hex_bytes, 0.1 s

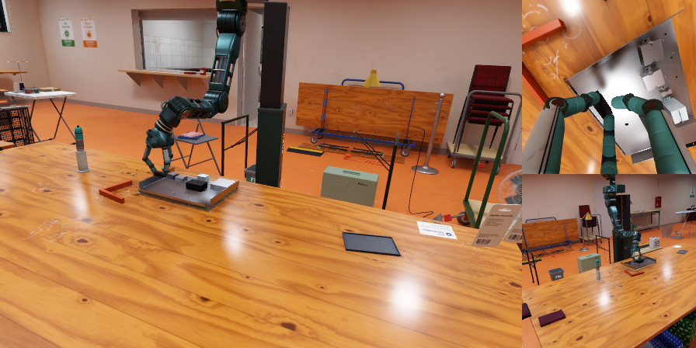R -352 410 1147, 0 100 0, 99 0 12, 26, tips 0 -25 152, 11 7 148, -23 13 152. Base. Camera 494, 2 34 94, 100 -5 0

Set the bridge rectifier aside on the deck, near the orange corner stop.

801800819800800800EBE800800800800800800800800800800800800
